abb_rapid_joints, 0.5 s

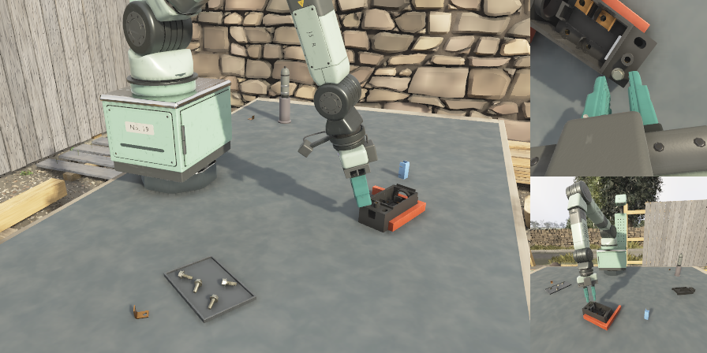R joints 19 53 14 112 -4 3 -29, 488 -57 60, 25 14 -96, 37 -93 -4, 24. Camera 638 -919 476, -36 84 -40, 92 39 -1
MoveAbsJ [18.9,53.1,13.9,112.0,-3.7,3.0,-29.4], vmax, fine, tool0;
g_MoveTo 23.6;

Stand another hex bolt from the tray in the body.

MoveAbsJ [15.0,45.9,7.0,117.5,0.6,3.4,-23.5], vmax, fine, tool0;
